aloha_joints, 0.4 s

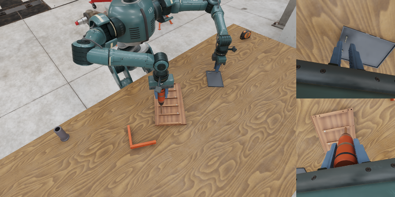R joints 112 37 -115 98 -74 77 -90, 477 -173 180, 0 -1 -100, -57 -82 0, 36. L joints 80 62 -97 99 -97 75 89, 448 331 41, 0 0 -100, 77 -63 0, 17. Torso joints 346. Base. Camera 920 -545 851, -54 36 -76, 62 78 -7
[1.392, 1.084, -1.695, 1.728, -1.701, 1.310, 1.552, 0.15, 1.961, 0.648, -2.011, 1.711, -1.289, 1.345, -1.567, 0.33, 0.346, 0.000, 0.000, 0.000]

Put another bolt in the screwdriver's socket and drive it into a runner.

[1.392, 1.085, -1.695, 1.729, -1.701, 1.309, 1.552, 0.15, 1.957, 0.645, -2.013, 1.709, -1.294, 1.342, -1.566, 0.00, 0.347, 0.000, 0.000, 0.000]
